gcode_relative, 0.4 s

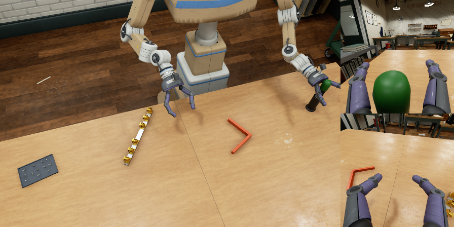R 497 -300 186, 87 16 -47, 18 -98 0, 69, tips 0 -43 146, 0 43 146. L 605 364 165, 99 16 0, 16 -99 0, 126, tips 0 75 146, 0 -74 147. Base. Camera 1153 -562 1131, -56 18 -81, 29 96 1

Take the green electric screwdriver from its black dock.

T1 G91 G1 X0.0 Y0.0 Z0.0 A0.0 B0.0 C0.0 S69.9
T2 G91 G1 X0.0 Y0.0 Z0.0 A0.0 B0.0 C0.0 S25.8
T2 M100 (thumb) 0.0 -40.3 6.1
T2 M100 (index) 0.0 99.4 -23.9
